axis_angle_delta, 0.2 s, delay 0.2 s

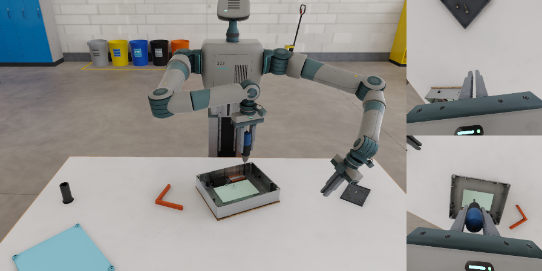R 475 46 253, 1 0 -100, 41 -91 0, 37. L 542 390 76, -8 -42 -91, 93 29 -21, 8. Base. Camera 1604 -110 896, -89 -2 -46, -2 100 -1

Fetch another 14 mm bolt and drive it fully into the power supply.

right position: -7.1 -6.2 -0.8; rotation: -0.52 0.55 -0.65 0.7; gripper: 0.0
left position: -5.1 9.5 -0.7; rotation: 0.91 0.18 0.37 25.2; gripper: 0.9
base: 0.0 0.0 0.0
